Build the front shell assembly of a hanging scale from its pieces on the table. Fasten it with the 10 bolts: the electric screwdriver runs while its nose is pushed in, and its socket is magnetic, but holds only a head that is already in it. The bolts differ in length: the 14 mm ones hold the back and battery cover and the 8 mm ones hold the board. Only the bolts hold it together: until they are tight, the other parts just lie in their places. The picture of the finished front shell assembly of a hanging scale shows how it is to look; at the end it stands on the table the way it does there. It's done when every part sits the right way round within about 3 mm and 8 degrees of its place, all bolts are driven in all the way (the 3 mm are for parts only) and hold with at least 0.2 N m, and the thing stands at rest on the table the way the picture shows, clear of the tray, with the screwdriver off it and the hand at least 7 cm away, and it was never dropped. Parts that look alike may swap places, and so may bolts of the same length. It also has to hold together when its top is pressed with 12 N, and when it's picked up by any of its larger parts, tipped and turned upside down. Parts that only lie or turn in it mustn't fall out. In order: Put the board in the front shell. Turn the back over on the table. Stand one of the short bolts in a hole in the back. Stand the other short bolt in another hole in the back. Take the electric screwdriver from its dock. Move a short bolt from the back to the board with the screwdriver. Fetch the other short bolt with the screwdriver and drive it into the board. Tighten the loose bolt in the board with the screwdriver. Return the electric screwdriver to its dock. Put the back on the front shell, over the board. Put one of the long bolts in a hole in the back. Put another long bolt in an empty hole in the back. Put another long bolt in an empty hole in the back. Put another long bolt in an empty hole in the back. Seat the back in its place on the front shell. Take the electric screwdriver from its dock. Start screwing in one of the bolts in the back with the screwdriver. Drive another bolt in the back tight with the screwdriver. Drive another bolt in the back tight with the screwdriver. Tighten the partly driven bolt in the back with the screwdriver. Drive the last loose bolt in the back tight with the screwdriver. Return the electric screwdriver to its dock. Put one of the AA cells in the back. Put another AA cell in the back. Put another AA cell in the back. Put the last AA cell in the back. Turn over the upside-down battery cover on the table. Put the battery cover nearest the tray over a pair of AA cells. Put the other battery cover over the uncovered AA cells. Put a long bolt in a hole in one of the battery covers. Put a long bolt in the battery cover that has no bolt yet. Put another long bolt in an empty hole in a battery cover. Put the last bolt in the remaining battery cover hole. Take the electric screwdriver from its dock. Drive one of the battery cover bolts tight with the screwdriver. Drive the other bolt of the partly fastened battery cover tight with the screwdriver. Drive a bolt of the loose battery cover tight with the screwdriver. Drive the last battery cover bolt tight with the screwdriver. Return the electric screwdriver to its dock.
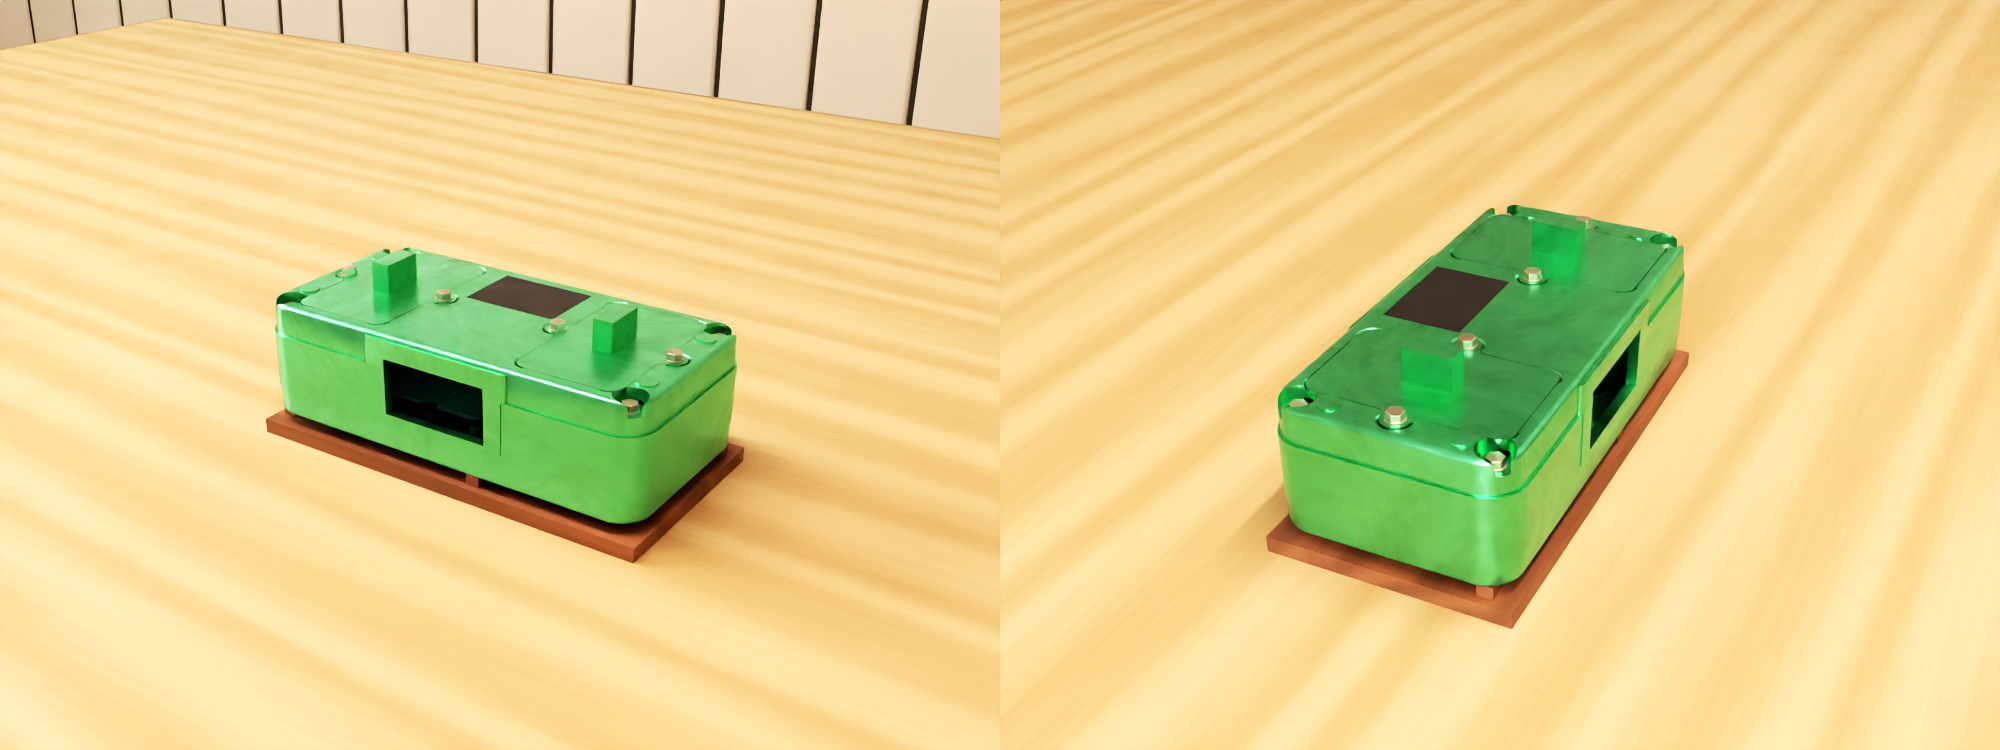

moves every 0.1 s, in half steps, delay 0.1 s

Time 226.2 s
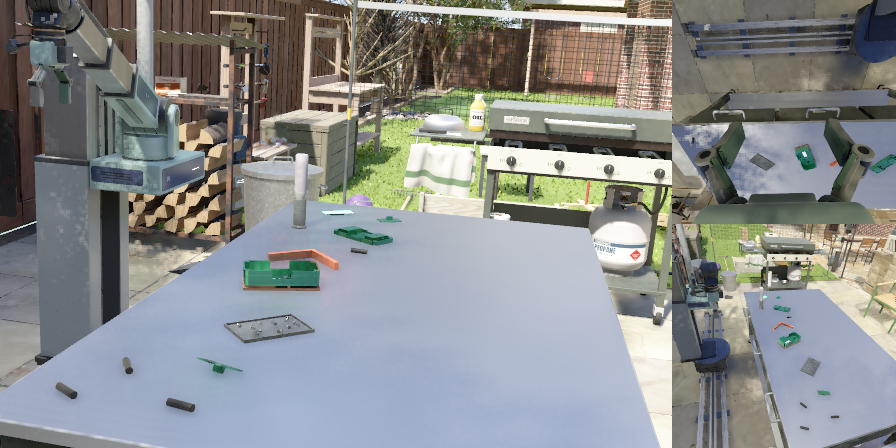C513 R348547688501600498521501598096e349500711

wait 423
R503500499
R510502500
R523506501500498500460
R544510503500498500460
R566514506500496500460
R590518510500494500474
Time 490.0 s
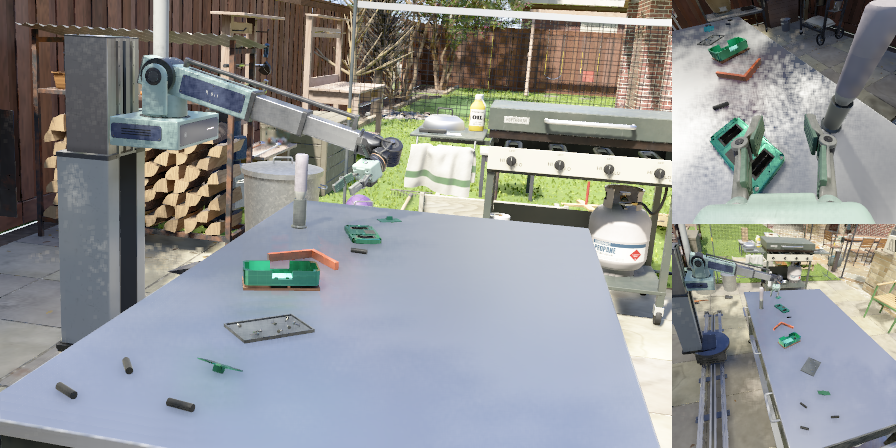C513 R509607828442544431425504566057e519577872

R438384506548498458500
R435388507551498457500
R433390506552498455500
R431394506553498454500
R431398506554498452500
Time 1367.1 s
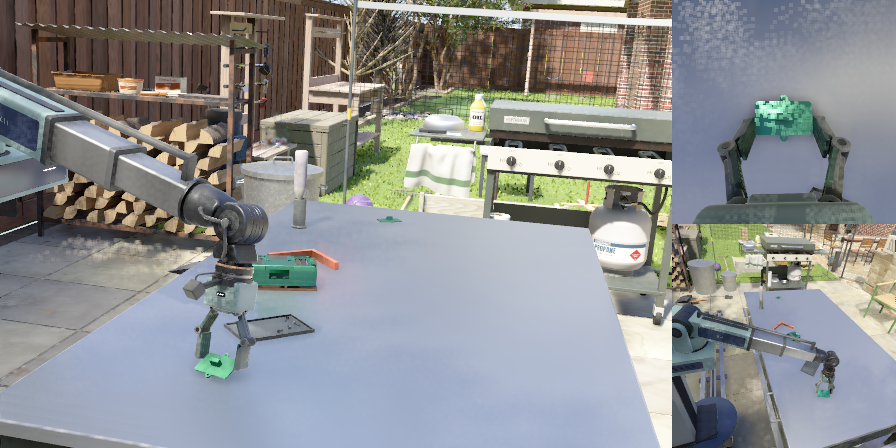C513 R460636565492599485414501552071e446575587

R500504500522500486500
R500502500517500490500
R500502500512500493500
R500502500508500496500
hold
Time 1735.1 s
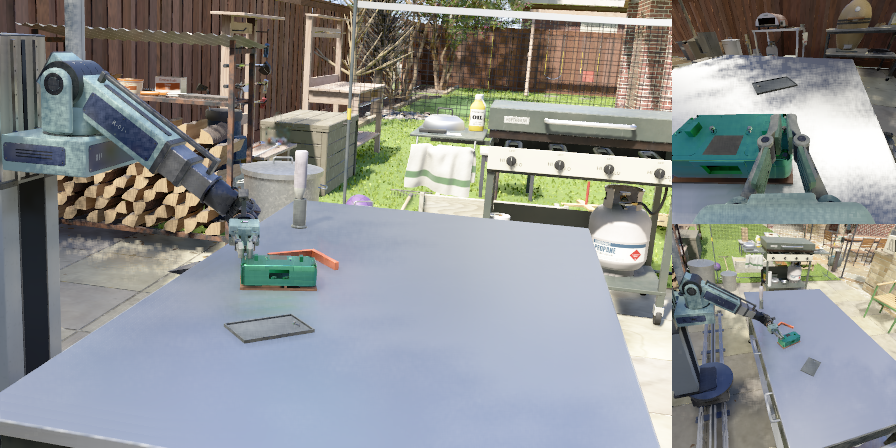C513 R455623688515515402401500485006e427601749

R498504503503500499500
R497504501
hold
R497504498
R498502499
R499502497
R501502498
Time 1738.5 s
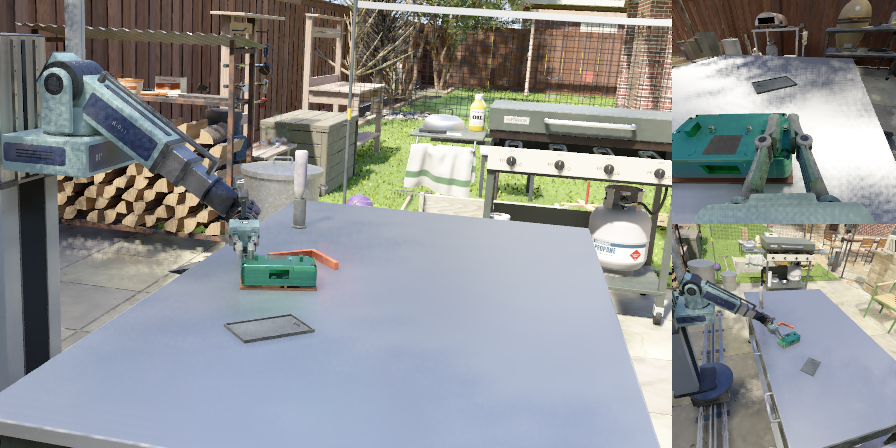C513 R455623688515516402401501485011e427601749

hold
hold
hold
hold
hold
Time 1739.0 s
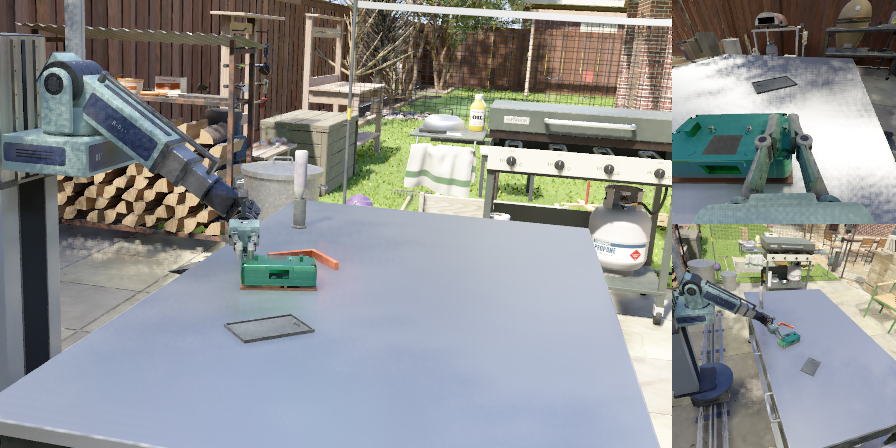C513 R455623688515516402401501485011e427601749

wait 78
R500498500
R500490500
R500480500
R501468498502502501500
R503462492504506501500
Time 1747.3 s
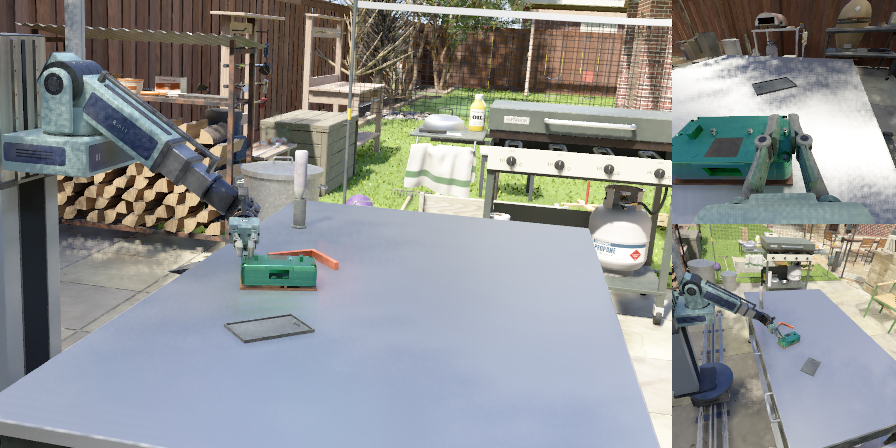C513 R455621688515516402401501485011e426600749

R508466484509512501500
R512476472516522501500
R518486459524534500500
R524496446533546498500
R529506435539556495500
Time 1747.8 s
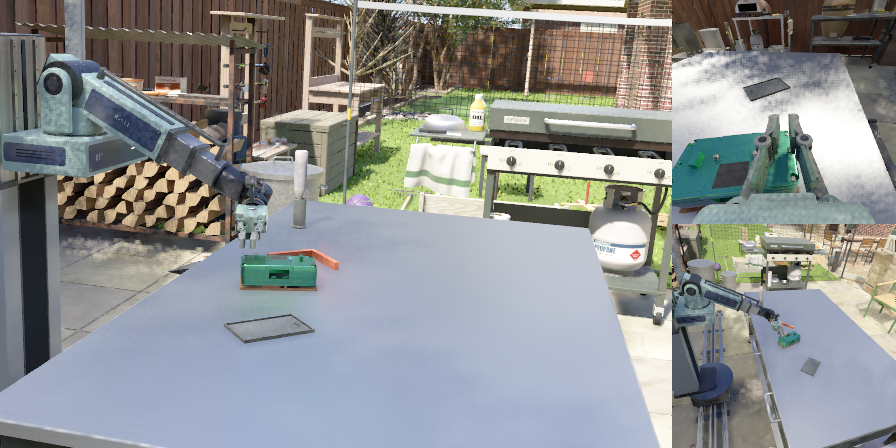C513 R457616683501526404400501499011e433591745

R534512429542564492500
R536514425544566489500
R538516426544568484500
R538518426543568479500
R539520425540568474500
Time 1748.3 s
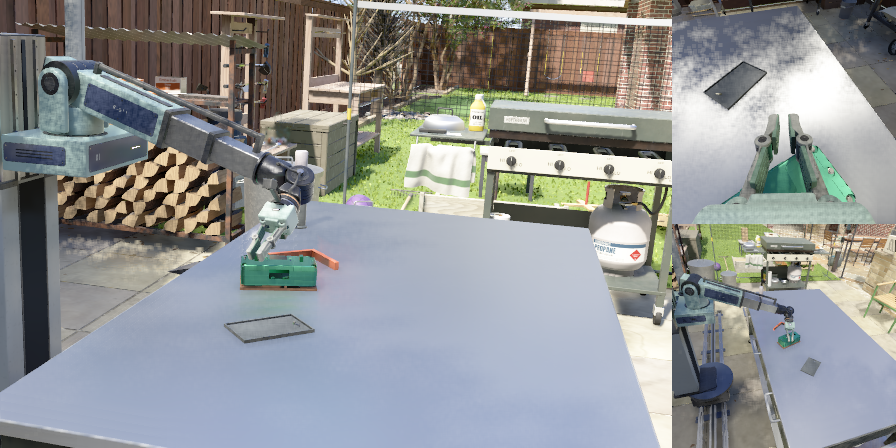C513 R464618668464555425410501544011e461581723

R539520425537568470500
R539520425534568467500
R540518426532568464500
R540520426527568460500
R543520425524568458500
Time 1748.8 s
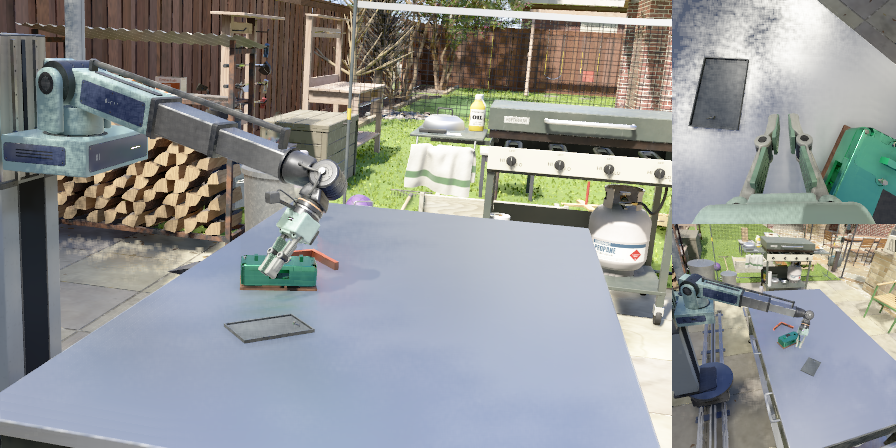C513 R473623652452580465443501582011e479573688

R543522425519568457500
R544520424514568454500
R544518424510568453500
R543518423504566455500
R540516426500562457500
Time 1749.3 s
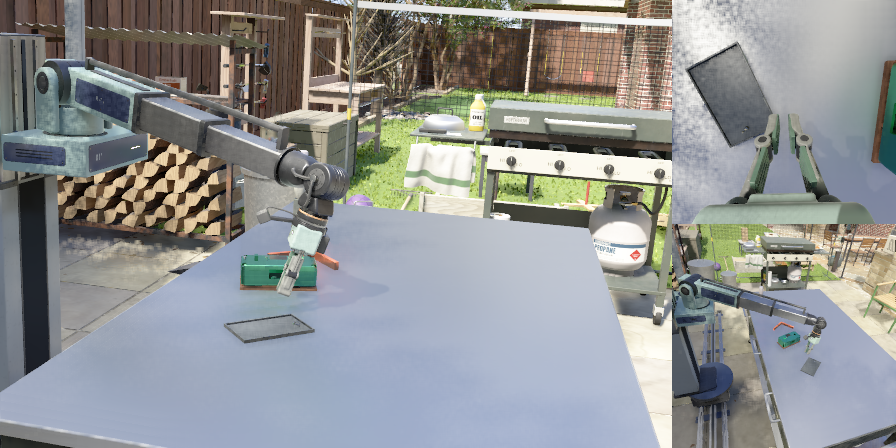C513 R482627637471596496490501599011e481569657

R536514435498554460500
R530512445496546466500
R524510458495536475500
R518508469496528481500
R513506477496520485500
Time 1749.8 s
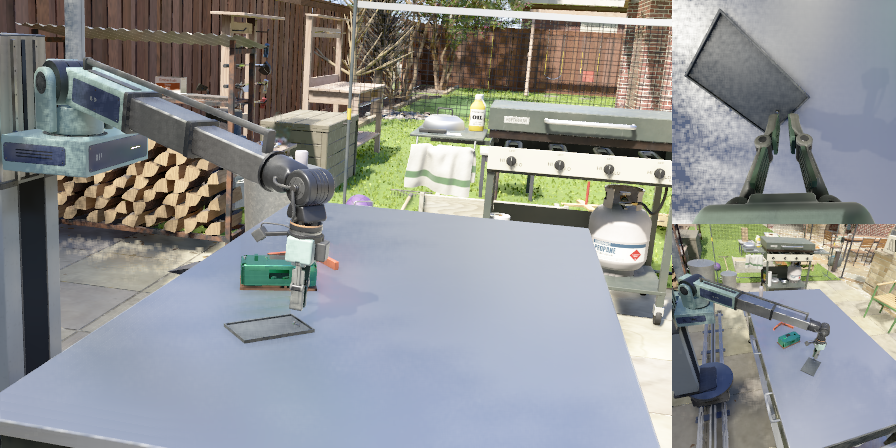C513 R489629625496600501526500597011e475569641

R508504484497514491500
R505502489497508493500
hold
R502500497498502499500
hold
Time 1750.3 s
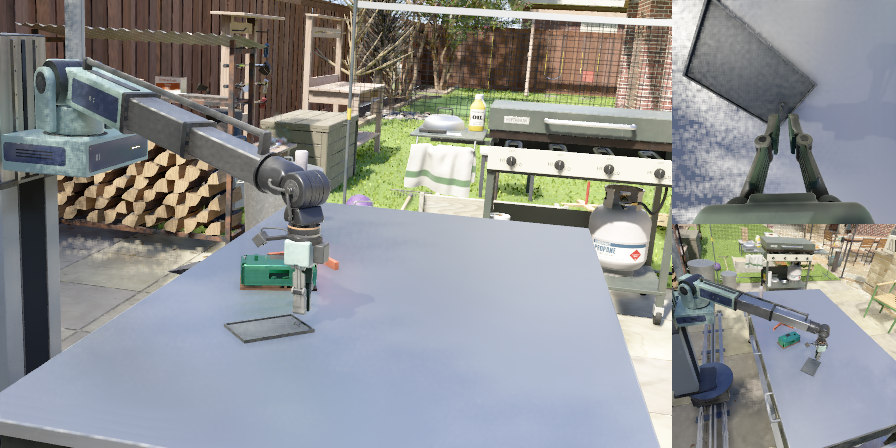C513 R491630622502600500534500594011e473569638

hold
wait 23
R496502502
R488506504500498500500
R479510505500496500500
R470516509501492498500
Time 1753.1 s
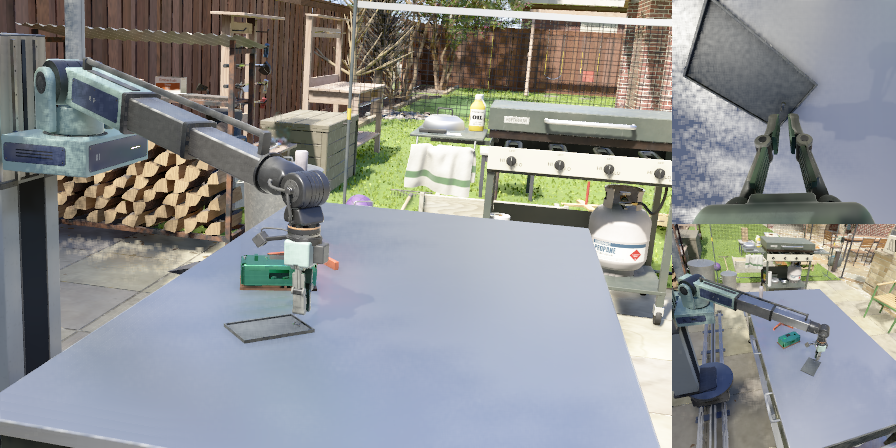C513 R490630622502600499534500594011e472570639

R472522510
R478526507
R491524503500498500500
R497522501
R500518500
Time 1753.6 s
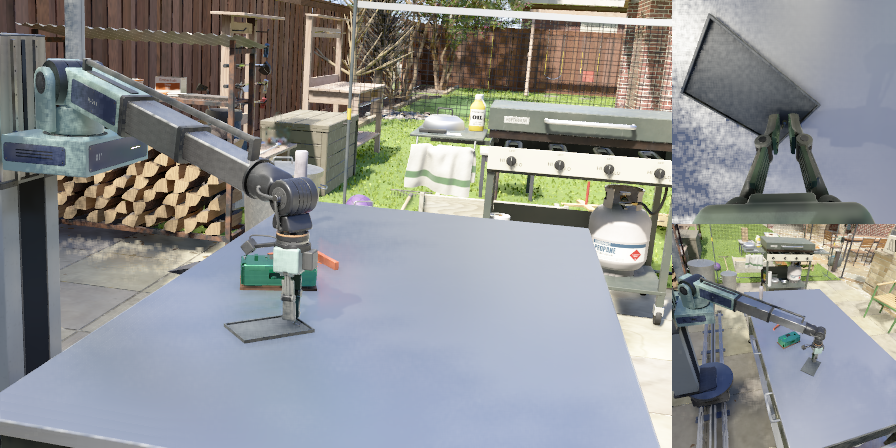C513 R485635623503600500530500595011e467573640

R500514500
hold
R500504500
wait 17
R500502500500500500494
R500502500500500500494
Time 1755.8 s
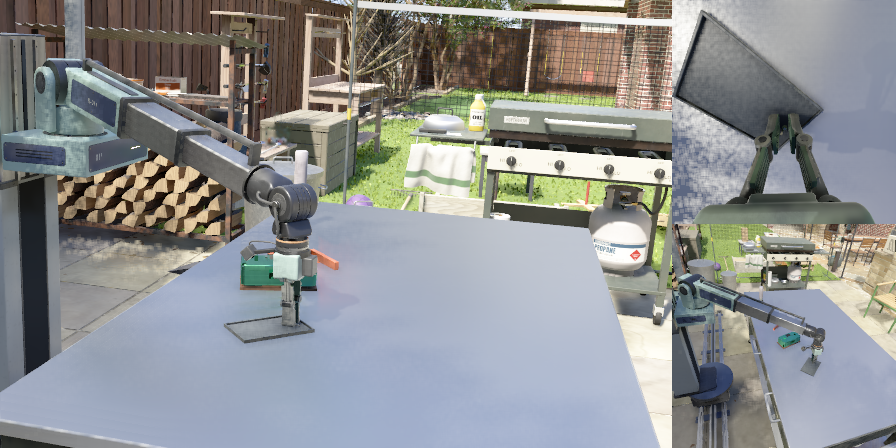C513 R485637623502600499530500595011e467576640

R500502500500500500494
R500502500500500500493
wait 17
R500500500
R500496500
hold
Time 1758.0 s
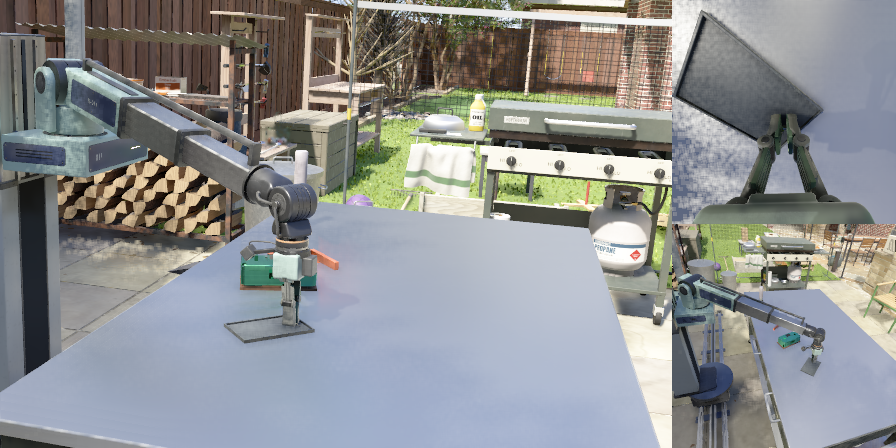C513 R485637623502600499530500595006e467576640

R497498501
hold
R497504501
R497504501500500500514
R498502499500500500505
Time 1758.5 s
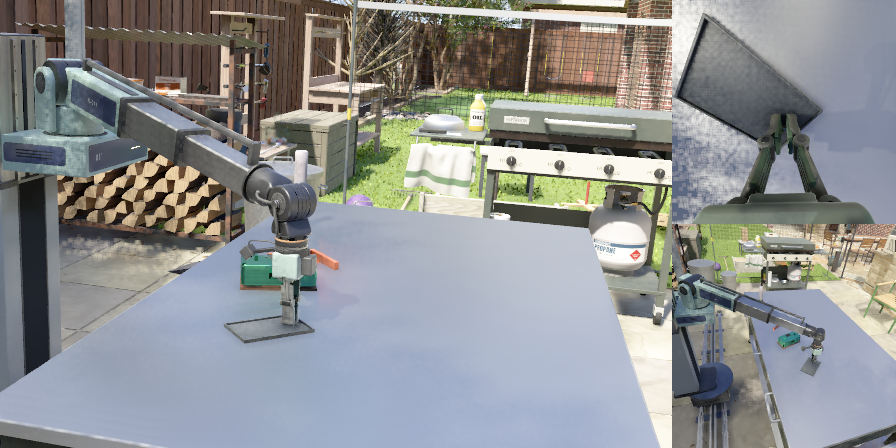C513 R485637623502600499530500595006e467575640

hold
R500502500
hold
R499500502
hold
R499502502
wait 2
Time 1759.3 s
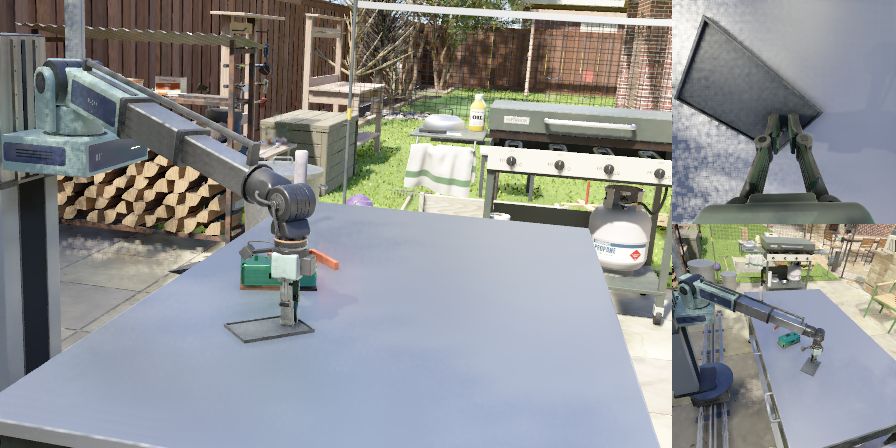C513 R485637624502600499530500595011e467576640

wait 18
R500502500500508500500
R499502502500516500500
R501500503500524500500
R501500503500528500500
R501500503500530500500
R502502501500530500500
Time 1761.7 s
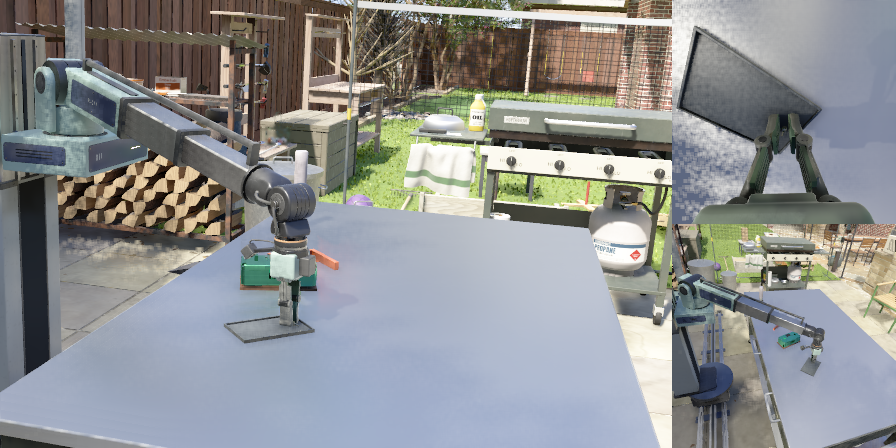C513 R485637624502600499541500591011e467576641

R502502501500530500500
R502502501500528500500
R501502503500522500500
hold
hold
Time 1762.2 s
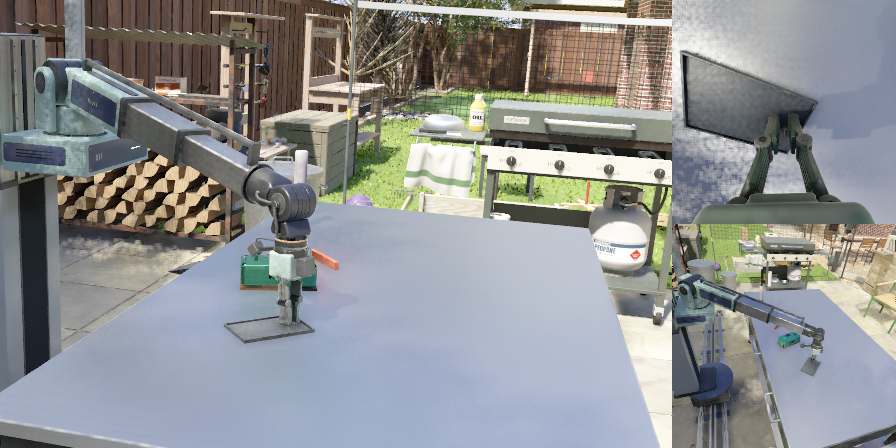C513 R485637624502600499559500581011e467576641

hold
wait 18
R500502500500500500494
R500502500500500500494
R500502500500500500494
R500502500500500500495
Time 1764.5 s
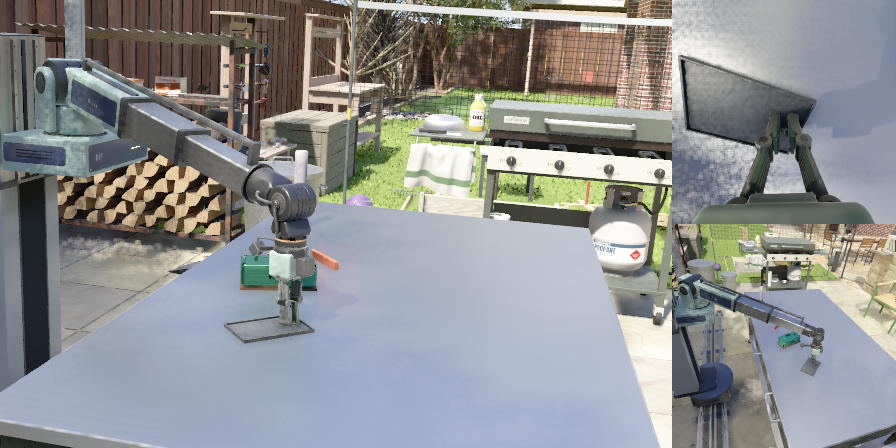C513 R485637624502600499560500580006e467576641

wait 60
R502496501
R502488501
R502472501502498501500
R501460506503496502500
R502456516507488507500
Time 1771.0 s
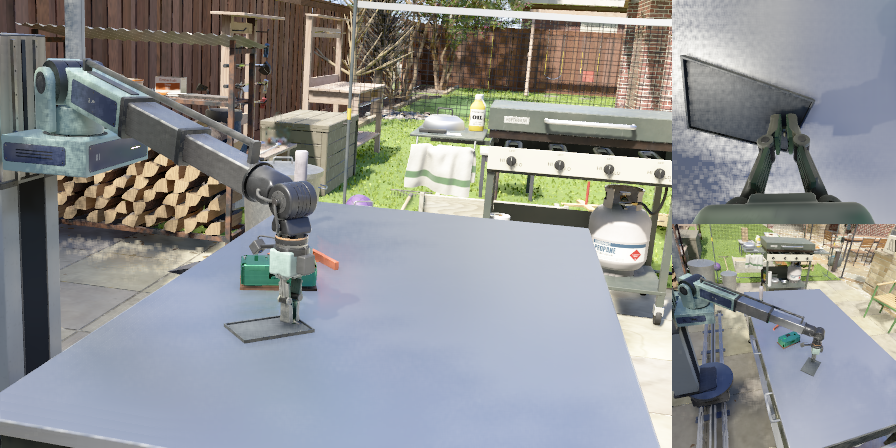C513 R485635624502600499560500580006e467574641

R503458531510480514500
R506462548513466523500
R506466562516456530500
R507468572518446538500
R508468580516442544500
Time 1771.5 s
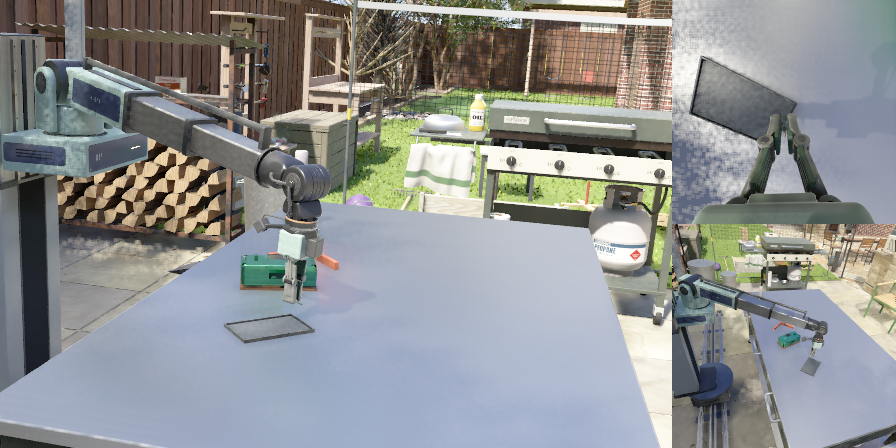C513 R486627631490599505545500589006e474567644

R509470583514438548500
R509472586510436550500
R509474586506436552500
R509476586500436553500
R511476584494436552500
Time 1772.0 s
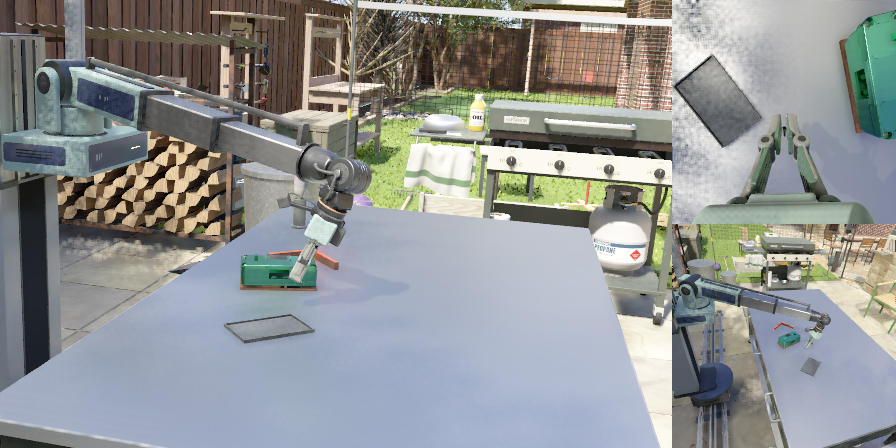C513 R487621649456590500502501600006e493567662

R511476584490436551500
R512476583484436549500
R513476581480436547500
R513478581477436545500
R514478582473436544500
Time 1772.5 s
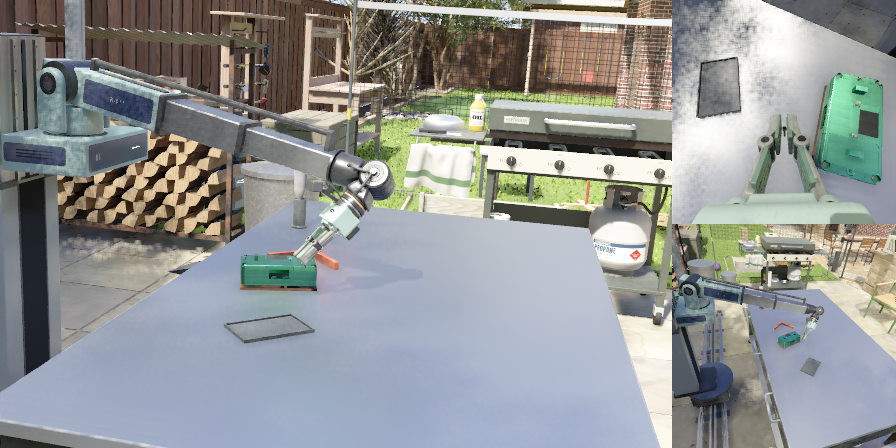C513 R489616666434567466456501590006e505574695

R513482584468438541500
R516484583465438537500
R513488577464442531500
R513492569466446525500
R511502556470456519500
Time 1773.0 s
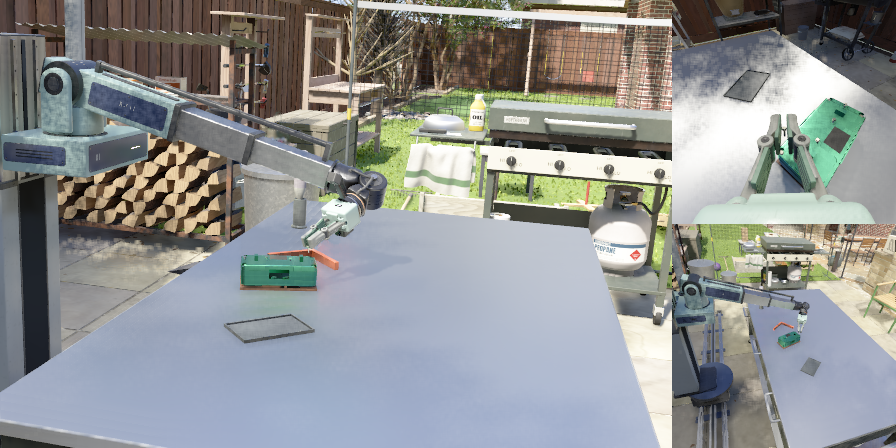C513 R492612683444536426420500561006e501586731

R510510543478466514500
R505522528484478509500
R503528514
R501530506496494502500
R500526500
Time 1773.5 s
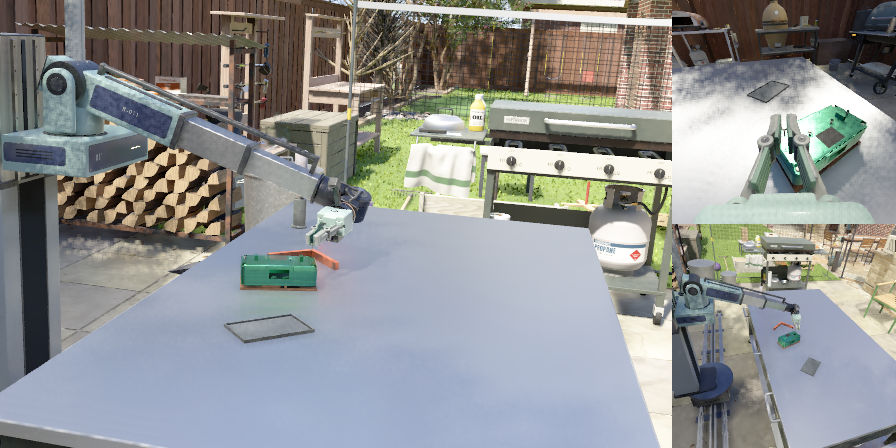C513 R493615692460518410408500540006e493597747

R500520500
R500514500
R500508500
hold
hold
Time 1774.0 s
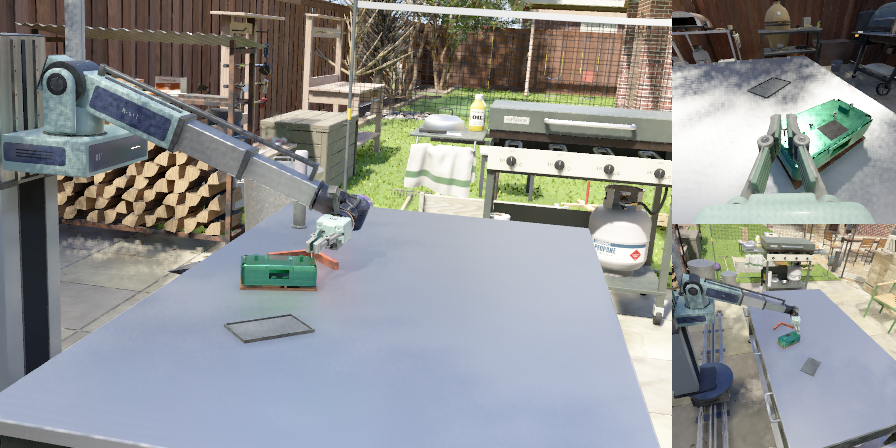C513 R493619692461517409408500539006e493601747

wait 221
R500502500
R499504502
R501506503
R501506503
R501506503
R501506503
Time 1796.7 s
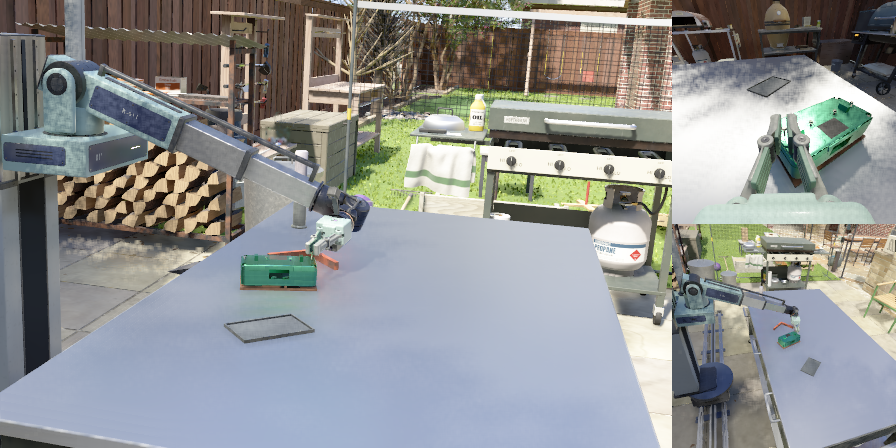C513 R493620692461517409408500539006e493602747

hold
R500504500
R500504500
R500504500
R500504500
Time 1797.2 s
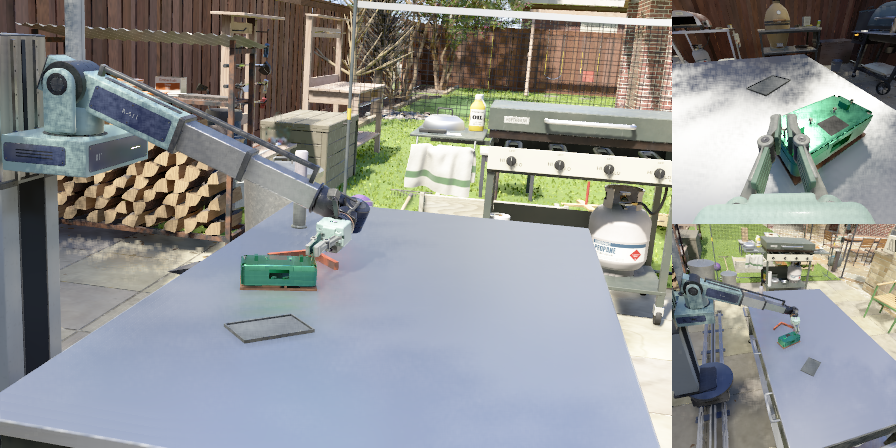C513 R493621693461517409408500539006e493602748

R500504500
R498504499
R498504499
R500504500
R500504500
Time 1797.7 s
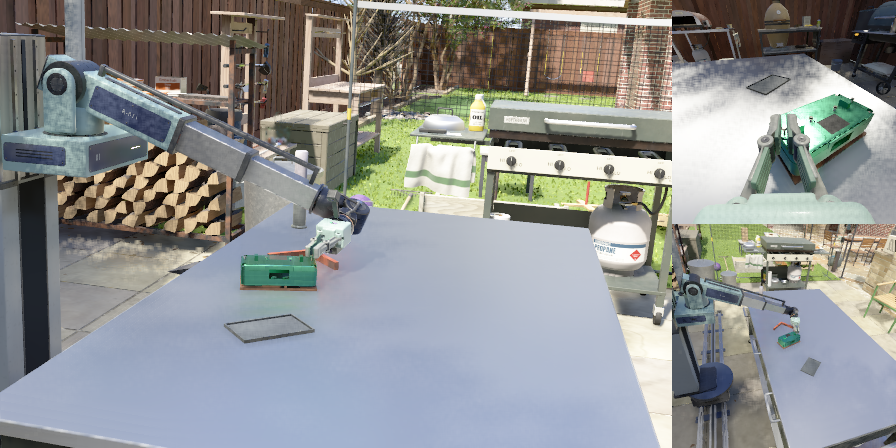C513 R493622693461517409408500539006e493603747

R500504500
R500504500
R500504500
R500504500
R500504500
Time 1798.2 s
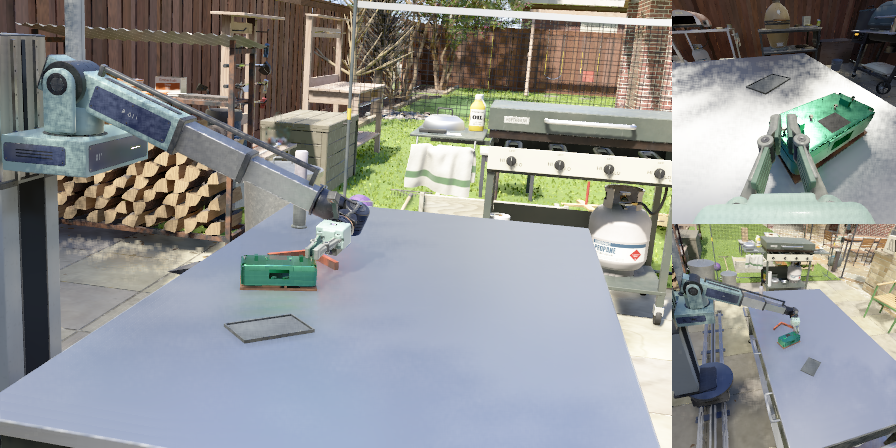C513 R493622693461517409408500539006e493604747

R500504500
R500506500
hold
R500500500
hold
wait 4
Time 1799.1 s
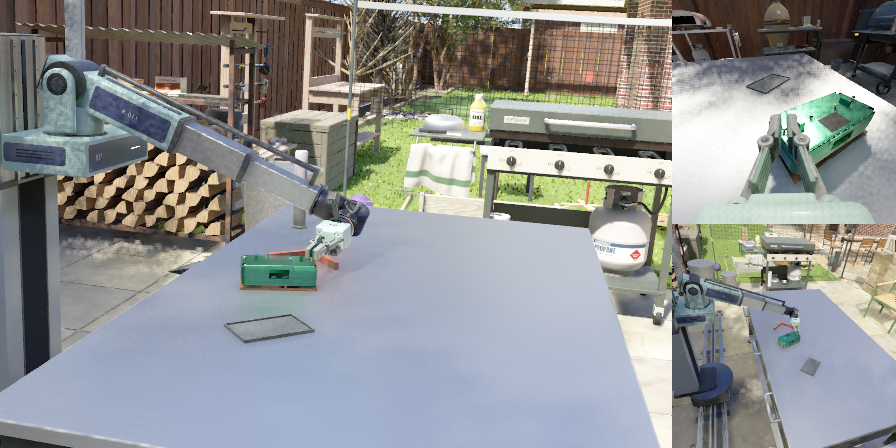C513 R493623693461517409408500539006e493604747

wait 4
R500502500
R498504499
hold
R501504498
R504504498
R506504499
R504504501
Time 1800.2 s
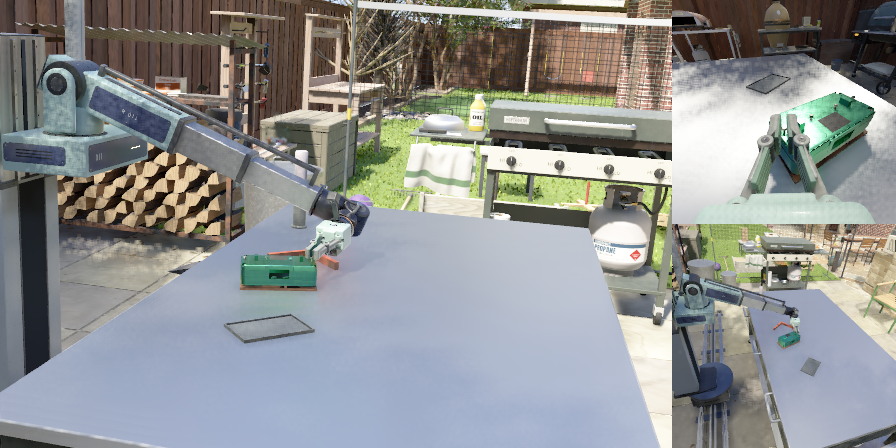C513 R493623693461517409408500539006e493604747

R503502502
R502502504
R501502503
R499502502
hold
hold
R500502500
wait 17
R502502501500500500505
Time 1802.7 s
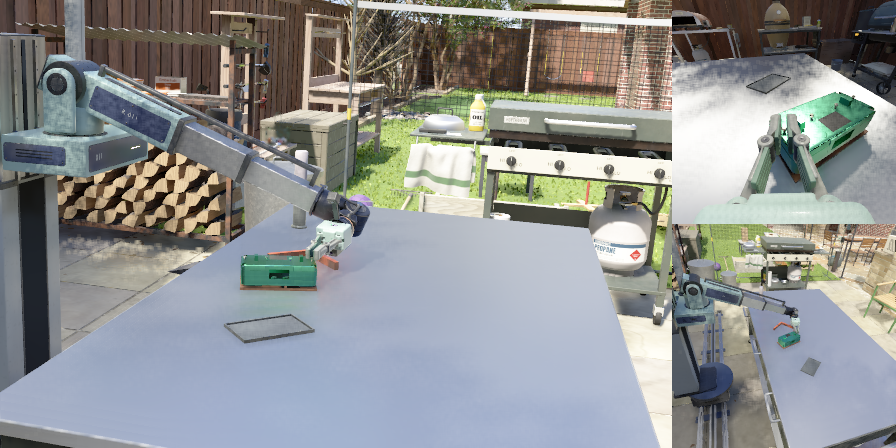C513 R493623693461517409408500539006e493604748

hold
hold
hold
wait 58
R500498500
R498490499
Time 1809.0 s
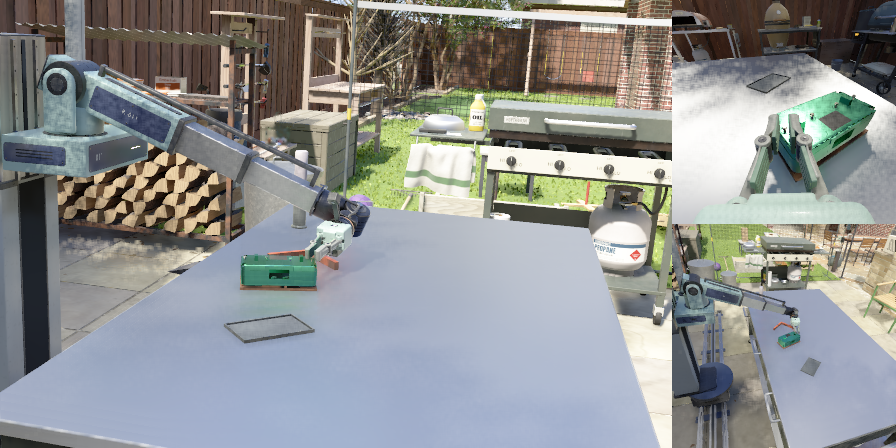C513 R493623693461517409408500539011e494604748

R499478502501500498500
R498466503
R498456513508500496500
R497454529517500492500
R494454552528500487540
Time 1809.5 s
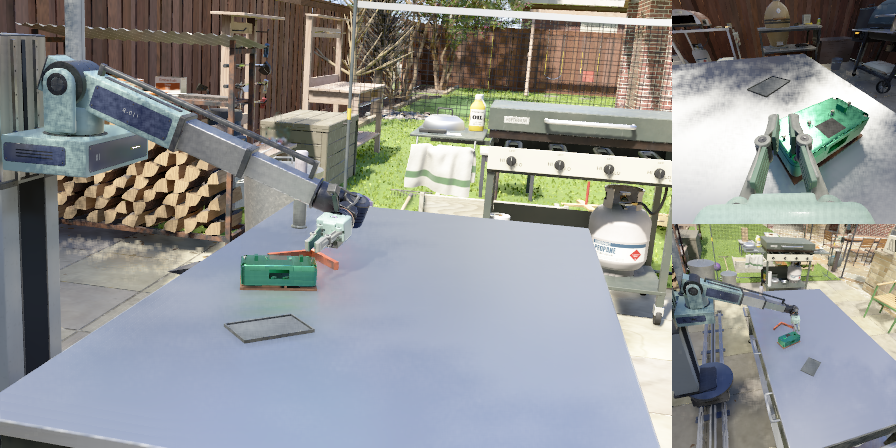C513 R493617694462520410408500539011e493600748

R491454578538502482540
R489454599546502478540
R488454615553504475523
R487456626557506473500
R486458631557508473500
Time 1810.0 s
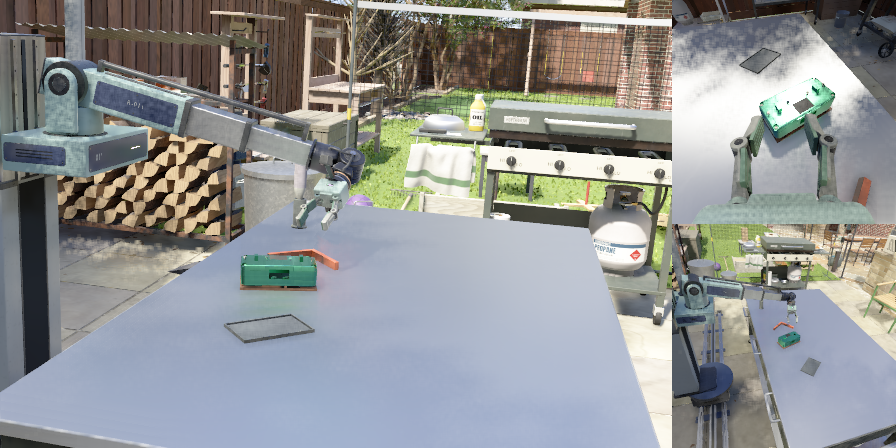C513 R491608712466551421409501540056e488577758

R485458632555508472500
R484458634552510473500
R486458635550512473500
R488460636546514475500
R489460635543516476500
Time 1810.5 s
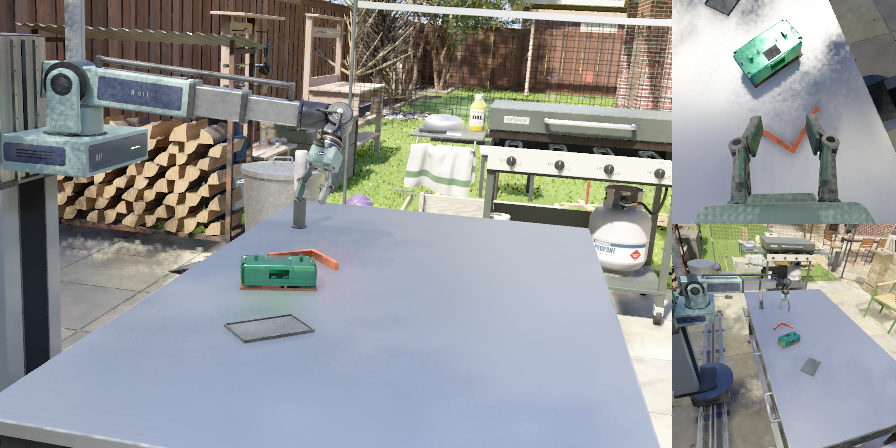C513 R488599740474582449412502547055e479552769

R489460635540516476500
R487458634537518477500
R486458635535520477500
R485460637532522478500
R485460637528524480500
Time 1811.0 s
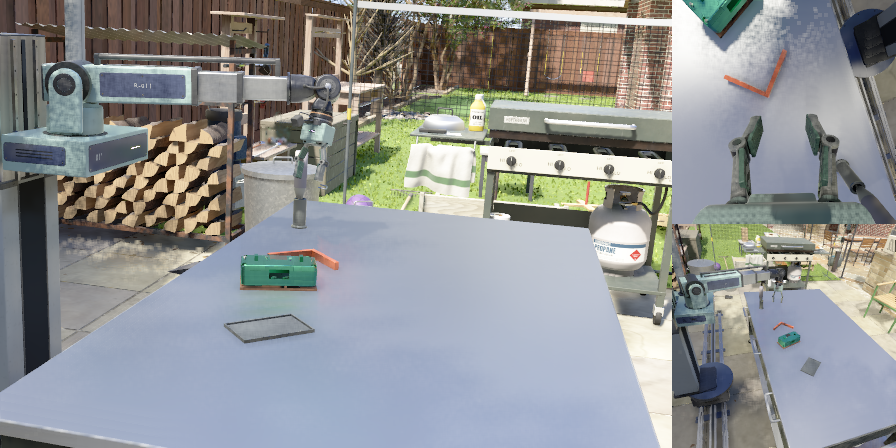C513 R485590769485596476418502558055e471537780

R485460637525526481500
R486460635521528483500
R485462637518528483500
R486464638515530486500
R485466637513532487500
